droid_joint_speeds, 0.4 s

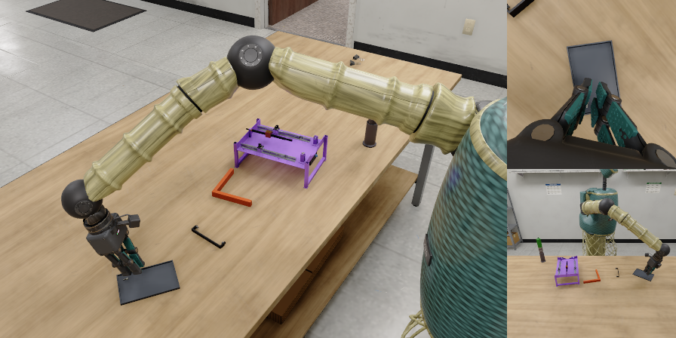R joints 106 10 40 66 -42 -73 -149, 859 -70 59, -29 -3 -96, -4 100 -2, 11. Torso joints 610. Base. Camera 414 646 946, 14 -78 -61, -99 -15 -3

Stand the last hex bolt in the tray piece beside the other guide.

[-0.08, 0.00, 0.04, -0.07, -0.03, -0.03, -0.18, 0.90, -0.008, 0.000, 0.000, 0.000]
